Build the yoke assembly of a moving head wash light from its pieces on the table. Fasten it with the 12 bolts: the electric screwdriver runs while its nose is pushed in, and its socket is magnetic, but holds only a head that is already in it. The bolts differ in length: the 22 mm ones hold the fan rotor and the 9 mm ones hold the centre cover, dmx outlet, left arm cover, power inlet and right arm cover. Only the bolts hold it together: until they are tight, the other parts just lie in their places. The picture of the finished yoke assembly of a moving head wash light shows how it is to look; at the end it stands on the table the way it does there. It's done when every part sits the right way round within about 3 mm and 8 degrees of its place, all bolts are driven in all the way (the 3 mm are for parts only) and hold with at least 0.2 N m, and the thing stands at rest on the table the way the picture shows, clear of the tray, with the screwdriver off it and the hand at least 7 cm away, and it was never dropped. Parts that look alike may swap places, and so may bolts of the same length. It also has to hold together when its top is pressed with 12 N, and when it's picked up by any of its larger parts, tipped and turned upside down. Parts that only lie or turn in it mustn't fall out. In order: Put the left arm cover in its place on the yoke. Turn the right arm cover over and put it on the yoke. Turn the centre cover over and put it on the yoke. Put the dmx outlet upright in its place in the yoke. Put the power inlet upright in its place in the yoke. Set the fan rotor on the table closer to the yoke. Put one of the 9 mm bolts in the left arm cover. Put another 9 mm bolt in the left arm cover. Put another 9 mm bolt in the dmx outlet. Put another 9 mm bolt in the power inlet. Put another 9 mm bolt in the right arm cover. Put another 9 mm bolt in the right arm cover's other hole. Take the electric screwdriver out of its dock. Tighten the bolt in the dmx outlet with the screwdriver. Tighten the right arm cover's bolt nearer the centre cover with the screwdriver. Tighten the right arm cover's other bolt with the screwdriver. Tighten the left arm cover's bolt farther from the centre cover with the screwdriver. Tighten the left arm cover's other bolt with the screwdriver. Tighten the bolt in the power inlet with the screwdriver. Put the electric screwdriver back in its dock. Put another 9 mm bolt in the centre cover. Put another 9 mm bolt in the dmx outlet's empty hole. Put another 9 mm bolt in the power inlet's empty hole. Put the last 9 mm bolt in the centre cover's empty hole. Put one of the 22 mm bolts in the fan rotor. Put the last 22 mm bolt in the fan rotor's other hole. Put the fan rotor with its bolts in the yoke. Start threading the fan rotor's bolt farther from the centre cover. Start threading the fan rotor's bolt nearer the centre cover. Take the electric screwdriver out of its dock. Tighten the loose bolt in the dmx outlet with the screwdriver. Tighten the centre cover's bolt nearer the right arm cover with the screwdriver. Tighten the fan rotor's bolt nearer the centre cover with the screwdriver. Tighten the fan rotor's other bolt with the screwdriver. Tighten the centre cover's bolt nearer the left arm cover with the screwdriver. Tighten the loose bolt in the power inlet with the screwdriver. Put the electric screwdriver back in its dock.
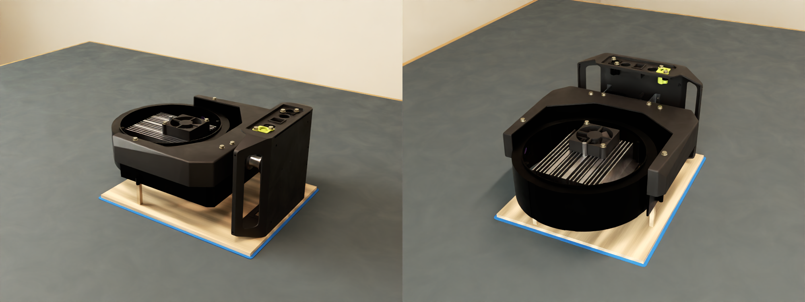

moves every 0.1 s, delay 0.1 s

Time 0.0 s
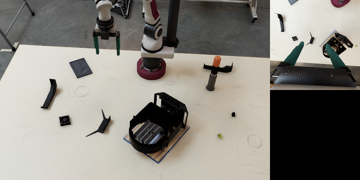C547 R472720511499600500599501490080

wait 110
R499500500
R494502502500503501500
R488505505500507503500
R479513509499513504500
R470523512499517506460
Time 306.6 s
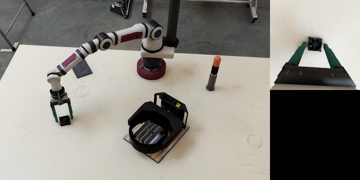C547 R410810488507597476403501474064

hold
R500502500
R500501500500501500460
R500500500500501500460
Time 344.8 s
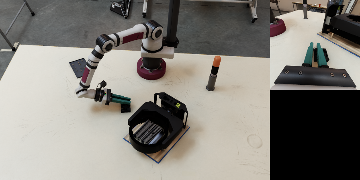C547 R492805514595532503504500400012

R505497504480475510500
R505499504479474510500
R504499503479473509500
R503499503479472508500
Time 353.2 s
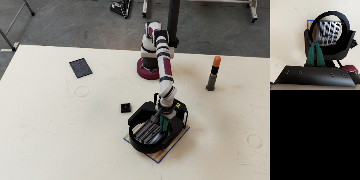C547 R531776449500600504426497568004

R506513491497495499500
R502509497
R500504499
R500501499
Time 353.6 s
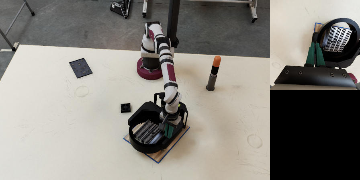C547 R535781444501600500420501560004

hold
hold
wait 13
R500501500
R500502500
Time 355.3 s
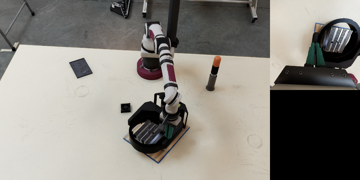C547 R535781444501600500420501560004

R500503500
hold
R500501500
R500501500
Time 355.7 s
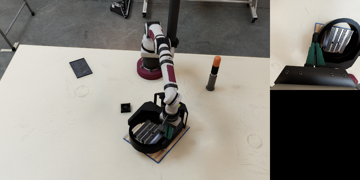C547 R535782444501600500420501560004

R500502500
R500502500
hold
R500501500
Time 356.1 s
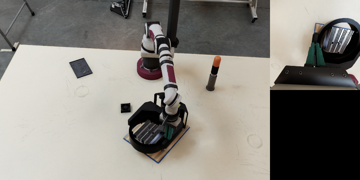C547 R535783444501600500420501559004

hold
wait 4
R501500500500496500500
R501501500500492500500
R500502500500493500500
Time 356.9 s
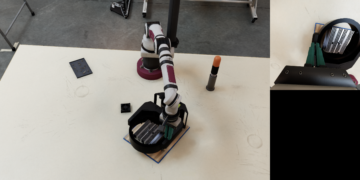C547 R535783444501600500419501559004

hold
R500501500
R500501499
hold
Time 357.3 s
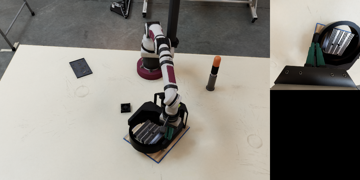C547 R535783444501600500415501553004

R501501500
hold
R500502501
hold
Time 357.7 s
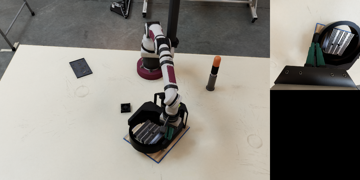C547 R535783444501600500415501553004

R499502500
hold
R500502500
R500503500500502501500
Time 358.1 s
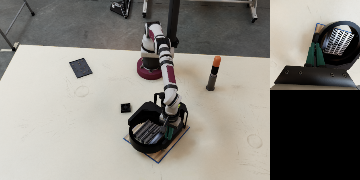C547 R535783444501600500415501553004

R500503500500506501500
R500503500500523500500
R500503500500542499500
R500503500501552499500
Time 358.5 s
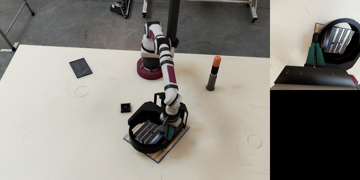C547 R535783444501600500424501565004

R500503500501555500500
R500503500500555500500
R500503500500556500500
R500503500501556500500
